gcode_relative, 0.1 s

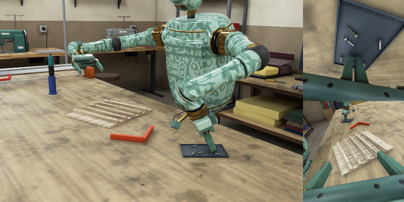R 533 -277 166, 0 92 -40, 100 0 0, 110. L 470 510 18, -36 22 -91, -52 -85 0, 6. Base. Camera 1206 1175 439, -57 -78 -26, -81 58 2

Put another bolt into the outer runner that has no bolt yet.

T1 G91 G1 X0.0 Y0.0 Z0.0 A0.0 B0.0 C0.0 S110.0
T2 G91 G1 X0.5 Y-0.5 Z6.5 A-0.1 B0.0 C0.0 S0.4
